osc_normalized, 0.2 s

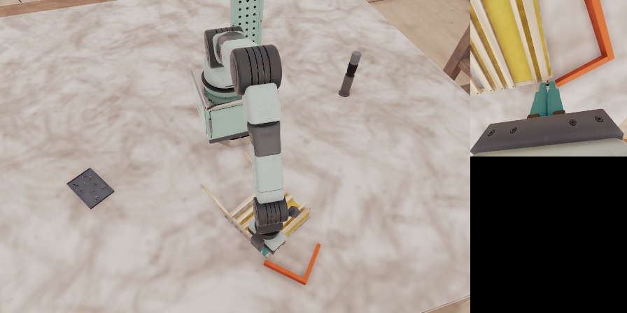R 531 -74 60, 1 0 -100, 90 43 1, 6. Camera 901 -280 1010, -59 19 -78, 30 95 0

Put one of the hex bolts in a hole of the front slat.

[0.005, -0.002, -0.011, 0.000, 0.000, 0.000, 0.88]
